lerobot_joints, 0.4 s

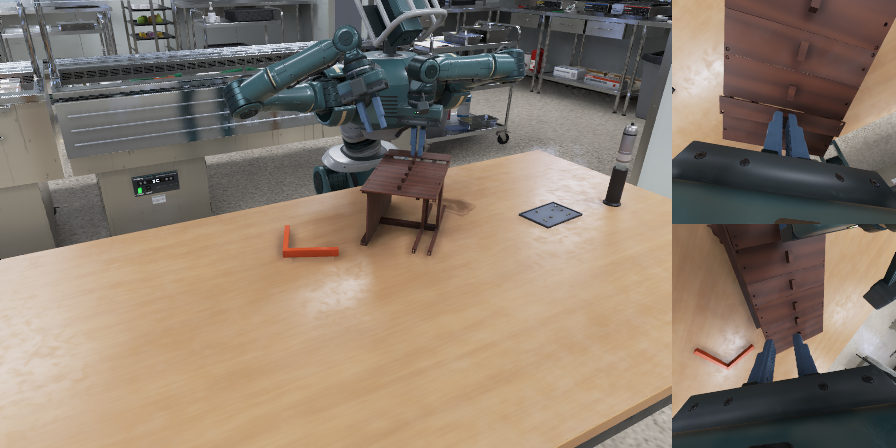R joints 110 72 -71 124 -78 96 -79, 388 -267 273, 42 14 -89, 62 67 40, 26. L joints 108 -5 -88 85 -73 91 45, 361 -120 179, 1 -2 -100, -71 -70 0, 7. Torso joints 256. Base. Camera 1421 -913 621, -79 41 -45, 46 89 0
{"right_j1.pos": 110.0, "right_j2.pos": 72.0, "right_j3.pos": -70.8, "right_j4.pos": 124.4, "right_j5.pos": -78.3, "right_j6.pos": 95.9, "right_j7.pos": -79.0, "right_grip.pos": 23, "left_j1.pos": 108.3, "left_j2.pos": -4.8, "left_j3.pos": -87.6, "left_j4.pos": 85.0, "left_j5.pos": -72.6, "left_j6.pos": 91.5, "left_j7.pos": 45.2, "left_grip.pos": 6, "t1.pos": 256.0, "forward.pos": 0.0, "left.pos": 0.0, "turn_left.pos": 0.0}

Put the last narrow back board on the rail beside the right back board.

{"right_j1.pos": 110.0, "right_j2.pos": 72.0, "right_j3.pos": -70.8, "right_j4.pos": 124.4, "right_j5.pos": -78.3, "right_j6.pos": 95.8, "right_j7.pos": -79.1, "right_grip.pos": 23, "left_j1.pos": 108.0, "left_j2.pos": -4.9, "left_j3.pos": -87.9, "left_j4.pos": 85.0, "left_j5.pos": -72.6, "left_j6.pos": 91.6, "left_j7.pos": 44.9, "left_grip.pos": 0, "t1.pos": 256.0, "forward.pos": 0.0, "left.pos": 0.2, "turn_left.pos": 0.0}
